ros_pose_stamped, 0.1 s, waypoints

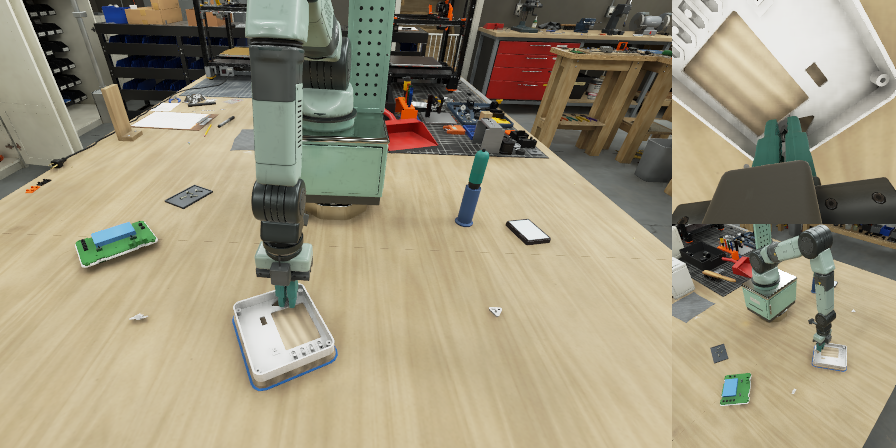R 415 -76 29, 0 0 -100, -4 -100 0, 9. Camera 887 24 534, -82 -2 -57, -4 100 2
pose: {position: {x: 0.4155, y: -0.0763, z: 0.0292}, orientation: {x: 1.000, y: -0.021, z: -0.001, w: 0.001}}
gripper: {position: 0.0092}

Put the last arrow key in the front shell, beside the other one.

pose: {position: {x: 0.4220, y: -0.0585, z: 0.0664}, orientation: {x: 0.997, y: -0.071, z: -0.001, w: -0.002}}
gripper: {position: 0.0096}
